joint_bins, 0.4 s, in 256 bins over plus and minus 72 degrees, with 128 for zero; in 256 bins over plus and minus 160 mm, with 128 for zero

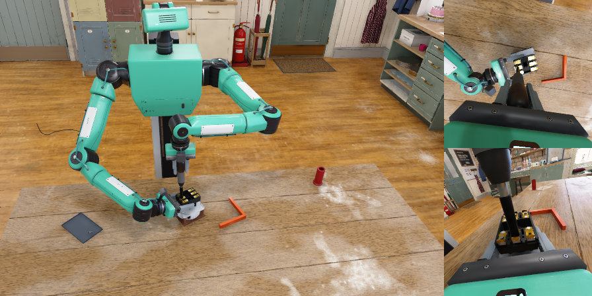R joints 44 20 -64 73 -56 71 -92, 524 55 84, -43 86 -26, 89 45 0, 66. L joints 84 23 -82 103 -94 97 -101, 535 33 261, -1 0 -100, 1 100 0, 34. Torso joints 668. Base. Camera 1636 -33 1166, -80 16 -58, 16 99 5

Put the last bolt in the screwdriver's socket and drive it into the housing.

128 128 128 128 128 128 128 131 132 128 131 128 132 132 128 58 128 128 128 128
